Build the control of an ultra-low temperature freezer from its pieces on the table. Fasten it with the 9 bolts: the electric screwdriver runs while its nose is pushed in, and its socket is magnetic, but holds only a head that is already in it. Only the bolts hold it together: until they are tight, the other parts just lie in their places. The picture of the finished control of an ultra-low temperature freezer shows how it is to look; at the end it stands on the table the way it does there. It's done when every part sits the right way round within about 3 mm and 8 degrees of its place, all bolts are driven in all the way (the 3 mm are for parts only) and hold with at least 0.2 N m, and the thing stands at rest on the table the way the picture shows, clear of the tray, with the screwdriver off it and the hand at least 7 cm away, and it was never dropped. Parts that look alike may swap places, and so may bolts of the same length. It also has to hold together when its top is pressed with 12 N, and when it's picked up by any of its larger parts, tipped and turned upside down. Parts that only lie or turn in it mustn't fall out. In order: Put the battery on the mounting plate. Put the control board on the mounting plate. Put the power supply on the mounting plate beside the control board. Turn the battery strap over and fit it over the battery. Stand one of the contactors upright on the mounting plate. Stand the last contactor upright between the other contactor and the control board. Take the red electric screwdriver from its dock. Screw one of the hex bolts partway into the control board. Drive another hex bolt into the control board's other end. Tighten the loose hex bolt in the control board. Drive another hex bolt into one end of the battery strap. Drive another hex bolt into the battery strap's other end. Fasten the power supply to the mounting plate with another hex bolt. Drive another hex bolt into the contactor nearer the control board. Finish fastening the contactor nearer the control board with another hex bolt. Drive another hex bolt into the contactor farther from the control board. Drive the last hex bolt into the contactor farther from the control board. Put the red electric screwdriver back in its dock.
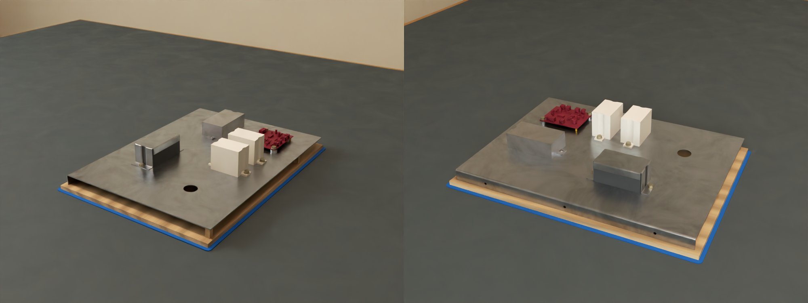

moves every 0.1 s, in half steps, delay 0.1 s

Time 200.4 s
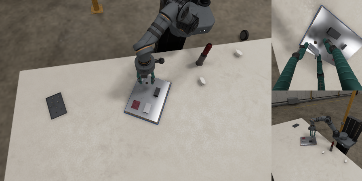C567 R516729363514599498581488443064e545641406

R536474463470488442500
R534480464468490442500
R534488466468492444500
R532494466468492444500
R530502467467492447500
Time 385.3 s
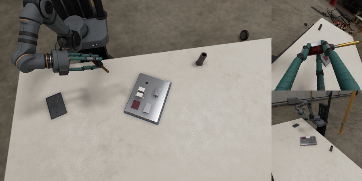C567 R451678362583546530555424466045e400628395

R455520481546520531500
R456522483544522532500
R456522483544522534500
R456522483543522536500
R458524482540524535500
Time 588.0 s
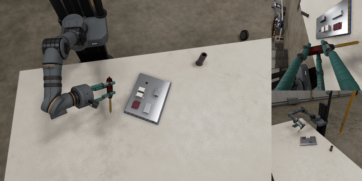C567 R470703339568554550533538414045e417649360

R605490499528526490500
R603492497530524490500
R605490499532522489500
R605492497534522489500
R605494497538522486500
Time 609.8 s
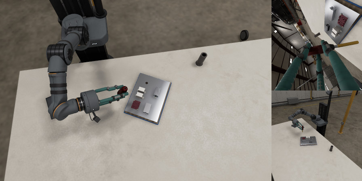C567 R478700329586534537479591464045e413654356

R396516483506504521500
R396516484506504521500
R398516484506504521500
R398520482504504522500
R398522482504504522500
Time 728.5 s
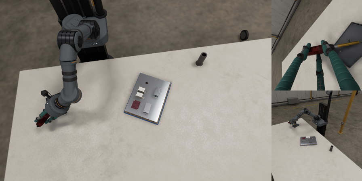C567 R370730308425563479483512598045e429650372

R499500525
R499500525
R501500527
R501500527
R500500525
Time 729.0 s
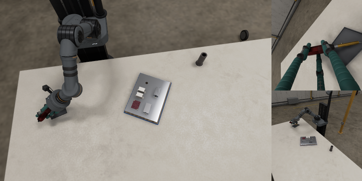C567 R370730314425563479483513598045e429648376

R501500520
R502500516
R501500510
hold
R498498501
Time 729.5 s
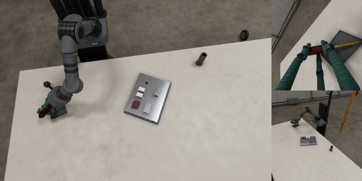C567 R370730319425563479483512598045e430646379

R499498498
R501498496
hold
R499498498
hold
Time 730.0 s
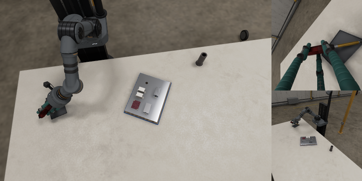C567 R370730318425563479483513598045e430646379

hold
hold
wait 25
R498498501500502500500
R480496510492512488500
R458494520486522473500
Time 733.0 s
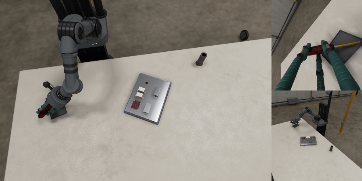C567 R369730319426565481487515598045e428645379

R445496527482528463500
R448500529482528465500
R470500519488518478500
R491500506
R519500493500484500500
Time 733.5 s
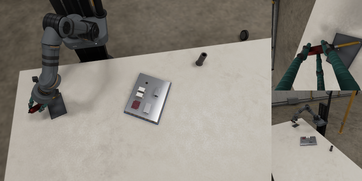C567 R359730324440578484510527596045e418639383

R538500481500464500500
R552498478498450501500
R557500481500444500500
R550500485500452500500
R535500491500466500500
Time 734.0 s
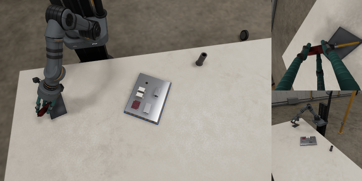C567 R371730319451578461470527592045e421635391

R519500495500482500500
R505498495
hold
R498496494
hold
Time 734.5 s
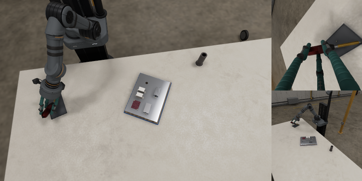C567 R374730318454578458463527589045e421634392

R500498500500498500500
hold
hold
R500498500
hold
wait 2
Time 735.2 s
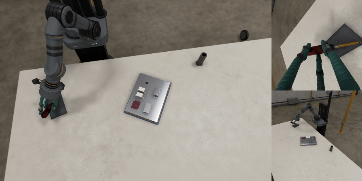C567 R374730318455578457462527589045e421634392

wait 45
R502498501501502502500
hold
hold
R501500502501500502500
hold
hold
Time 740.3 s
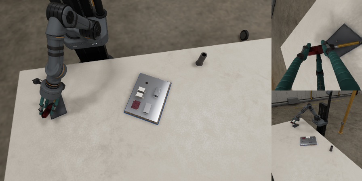C567 R374730318453578458463526589045e422635392

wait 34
R501498502
hold
R501500504
R502502506
R502500506
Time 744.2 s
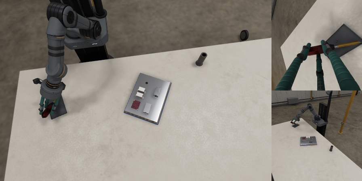C567 R374730318453578458463526589045e422635393

R502500506
R500500506
R500500506500504506500
R499498504500510516500
R501498504502514522500
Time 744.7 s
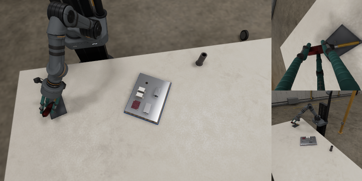C567 R374730320450576459464524590045e424636393

R501498504502514522500e532532487
R501500504500510516500
hold
R499500502
hold
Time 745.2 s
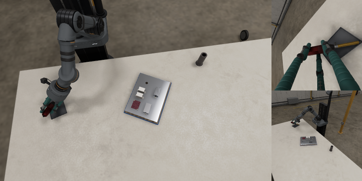C567 R374730320437569464468519593045e429641390

hold
hold
hold
hold
hold
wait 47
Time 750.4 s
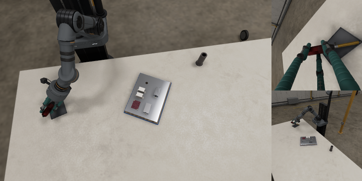C567 R374730320437569465468519593045e429641390

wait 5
R500500500
R499498498
R499494496
R498488494
R503474495499500498500
R506462498498504494500
R513464501494512485500
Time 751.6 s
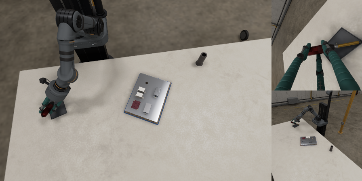C567 R374727319437569465469519593045e429639391

R519472503489520476500
R530476504487528468500
R541476506487536460500
R552476507487540458500
R556478508489542458500
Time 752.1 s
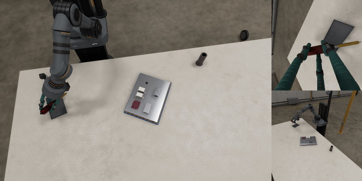C567 R381719320448580470495532595045e428633394

R560482509491544459500
R564482508493546458500
R564484508495548460500
R565484509500548461500
R565486509502550462500
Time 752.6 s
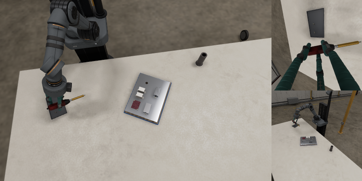C567 R399714322474595482550530581045e426632392

R567486509505550464500
R569486510507552465500
R570488512510552466500
R570488512512552468500
R569486510514552467500
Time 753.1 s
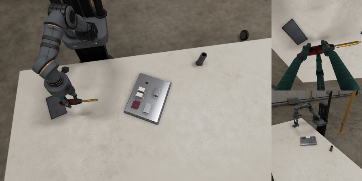C567 R417710325499600494587503548045e424633388

R571488510516552469500
R569490510521552470500
R571488510524550473500
R571488510526550474500
R571488510528548474500
